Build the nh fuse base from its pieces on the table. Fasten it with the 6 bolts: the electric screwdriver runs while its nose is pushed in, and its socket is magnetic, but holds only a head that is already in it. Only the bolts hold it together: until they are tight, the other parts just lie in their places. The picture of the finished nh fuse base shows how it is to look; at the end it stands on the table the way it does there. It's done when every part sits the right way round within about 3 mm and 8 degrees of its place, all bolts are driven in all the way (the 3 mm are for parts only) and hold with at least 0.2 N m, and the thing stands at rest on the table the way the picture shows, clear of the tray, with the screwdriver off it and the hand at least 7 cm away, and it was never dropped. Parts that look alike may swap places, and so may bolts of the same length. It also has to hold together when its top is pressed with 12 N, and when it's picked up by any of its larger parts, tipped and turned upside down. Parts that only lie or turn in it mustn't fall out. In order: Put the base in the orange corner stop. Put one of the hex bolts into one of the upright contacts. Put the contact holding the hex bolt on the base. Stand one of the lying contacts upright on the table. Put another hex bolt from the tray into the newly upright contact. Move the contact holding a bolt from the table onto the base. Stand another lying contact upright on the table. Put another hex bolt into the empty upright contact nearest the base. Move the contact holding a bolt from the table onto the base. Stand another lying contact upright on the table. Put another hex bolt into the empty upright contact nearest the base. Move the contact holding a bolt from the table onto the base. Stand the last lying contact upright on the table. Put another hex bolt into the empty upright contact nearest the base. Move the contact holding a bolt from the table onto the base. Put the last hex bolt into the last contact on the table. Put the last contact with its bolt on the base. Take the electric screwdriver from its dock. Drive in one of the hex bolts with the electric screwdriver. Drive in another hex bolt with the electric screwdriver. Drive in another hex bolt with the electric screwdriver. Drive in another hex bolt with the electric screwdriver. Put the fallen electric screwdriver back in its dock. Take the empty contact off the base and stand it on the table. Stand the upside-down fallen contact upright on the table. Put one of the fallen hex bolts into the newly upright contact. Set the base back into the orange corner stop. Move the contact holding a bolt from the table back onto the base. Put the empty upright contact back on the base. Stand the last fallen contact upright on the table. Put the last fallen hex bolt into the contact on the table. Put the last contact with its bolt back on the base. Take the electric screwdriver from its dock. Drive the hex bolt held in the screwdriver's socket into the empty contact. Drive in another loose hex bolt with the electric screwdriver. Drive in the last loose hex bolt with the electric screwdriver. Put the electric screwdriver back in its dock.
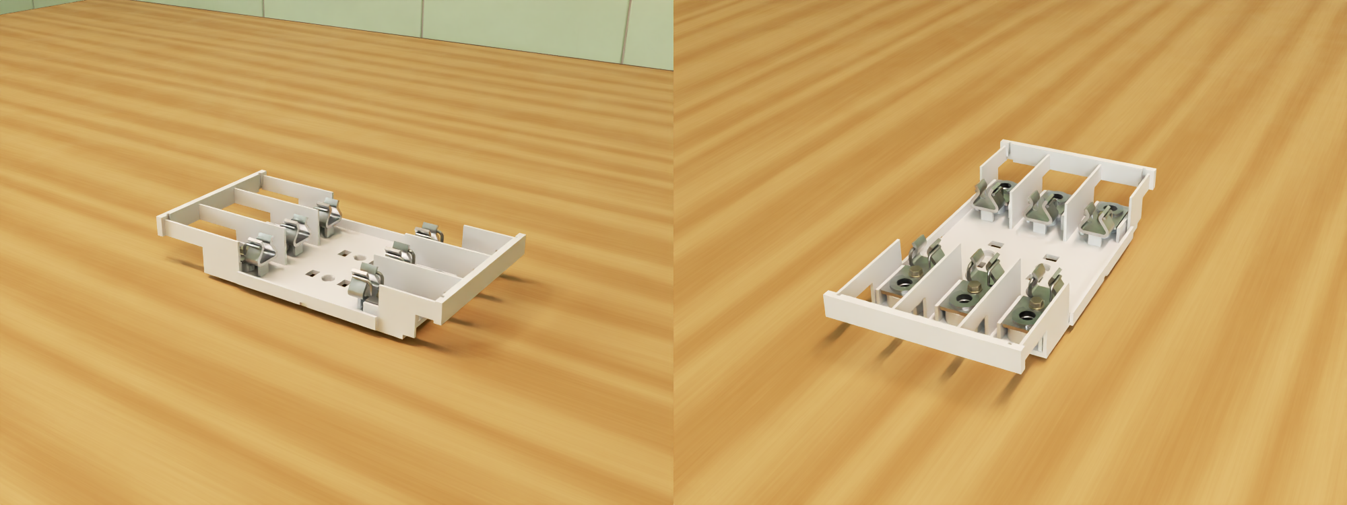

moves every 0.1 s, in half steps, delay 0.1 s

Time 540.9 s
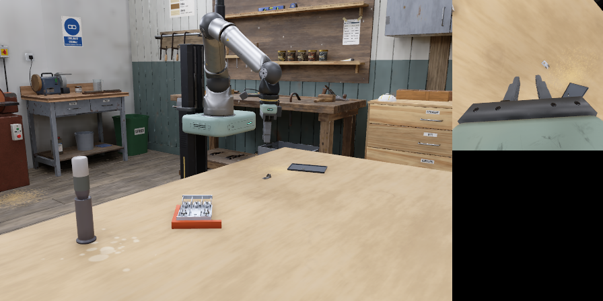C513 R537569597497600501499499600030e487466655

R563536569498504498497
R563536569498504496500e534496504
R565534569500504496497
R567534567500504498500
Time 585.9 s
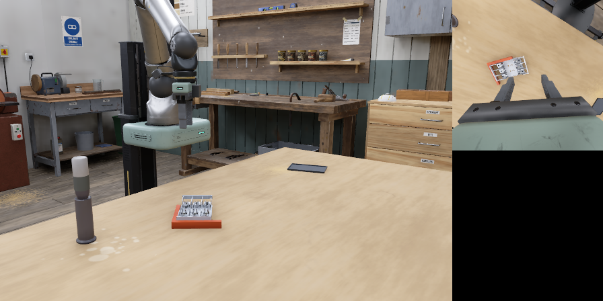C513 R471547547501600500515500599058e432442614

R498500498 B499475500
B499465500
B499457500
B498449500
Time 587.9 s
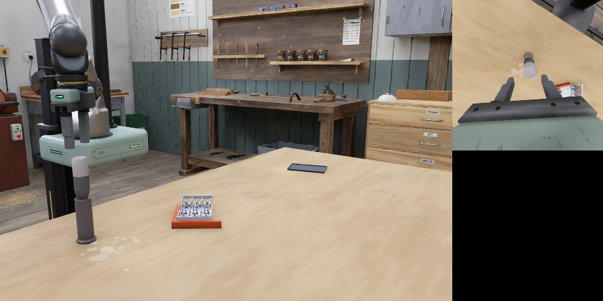C513 R415547478501600500515500599058e376442545

hold
hold
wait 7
R500502500
R502510502
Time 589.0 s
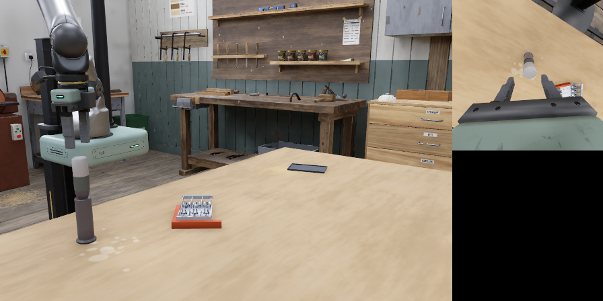C513 R415547478501600500515500599058e376442545

R502520506
R502518504
R500510502
R500504500
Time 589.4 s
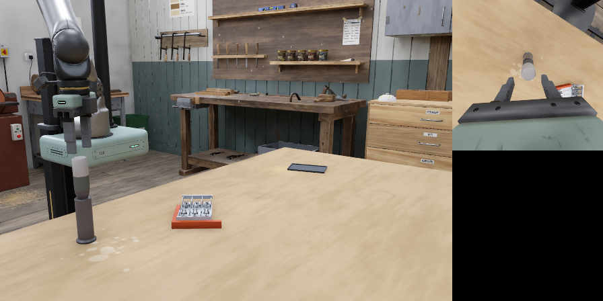C513 R415550479501600500515500599058e376442544

R500502500
hold
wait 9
R500506500
R498526498
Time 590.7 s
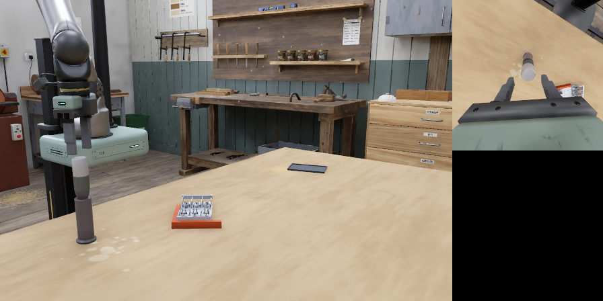C513 R415551479501600500515500599058e376442544

R496562498500502500500e492524466
R496586502e490536452
R496578504
R498546504e495520476
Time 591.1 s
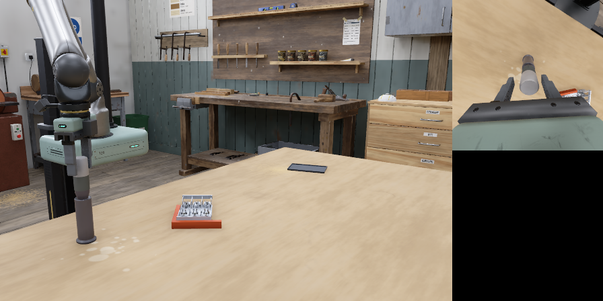C513 R415565479501600501516499599058e375447537

R500516502
hold
hold
hold
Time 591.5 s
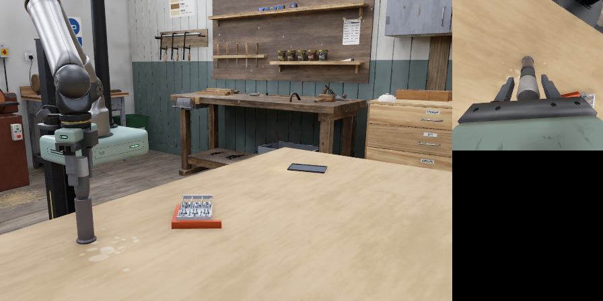C513 R415569480501600500516500599058e375450534

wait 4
R500500500500500500460
R500500500500500500460
R500500500500500500463
hold
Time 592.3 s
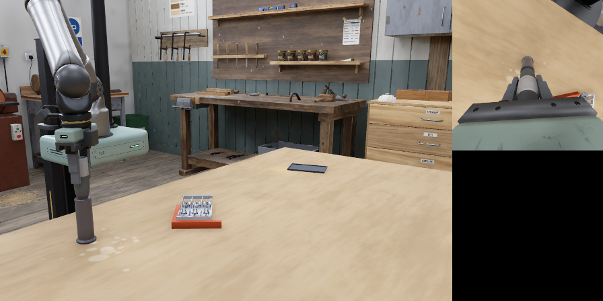C513 R415569480501600500516500599036e375450534

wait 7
R500496500
R500484500e500484500
R500468500e500466500
R500456500e502456500
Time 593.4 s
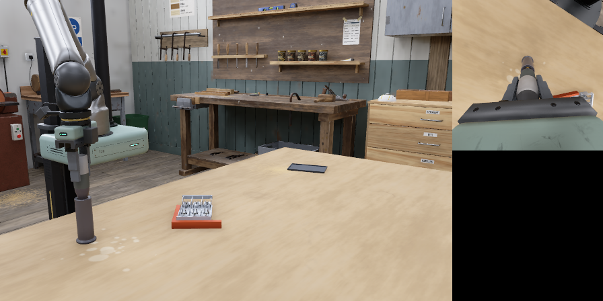C513 R415566480501600500516500599036e375449534

R500458500e500458500
R500466500
R500484500e500486500
hold
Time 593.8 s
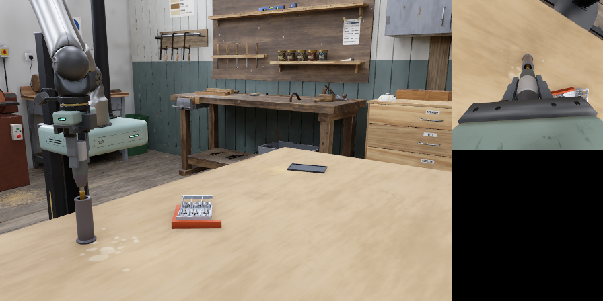C513 R414559480501600500516500599036e375441534

hold
hold
hold
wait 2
R500484500
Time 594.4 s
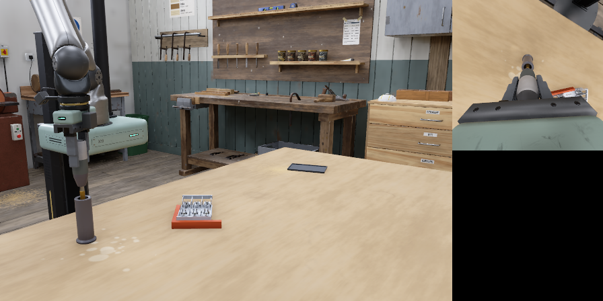C513 R415559480501600500516500599036e375440534

R500462500
R500442500
R498426500
R498424502
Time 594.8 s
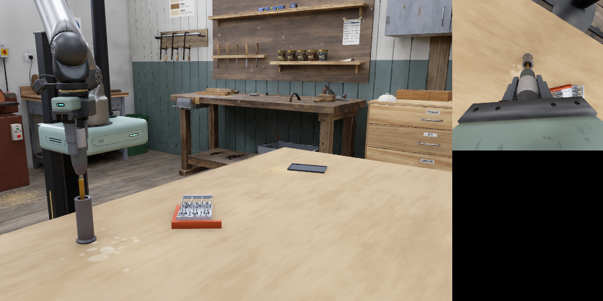C513 R414549479501600500516500599036e374437538

R498434502
R500458502
R500482500
hold
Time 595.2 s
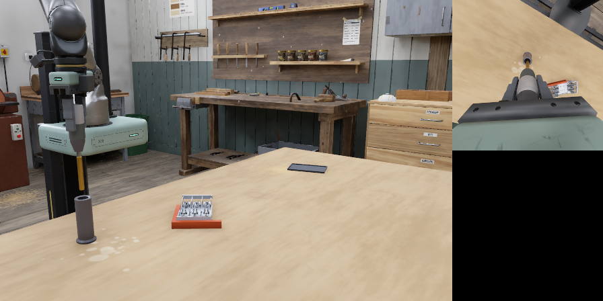C513 R414537480501600500516500599036e374432545

hold
hold
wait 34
R508498506500498500500
R529498517500496500500
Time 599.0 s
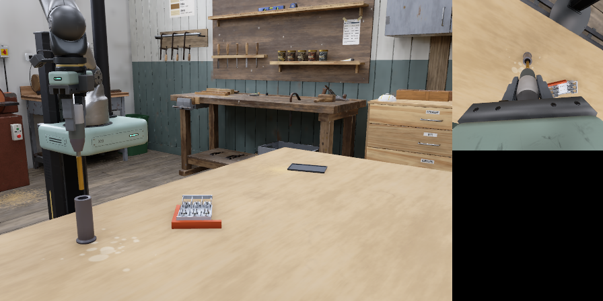C513 R414537480501600500515500599036e374432545

R553500528500494500500
R574502537500490500500
R584504542500488500500
R590508546500488500500e534504492
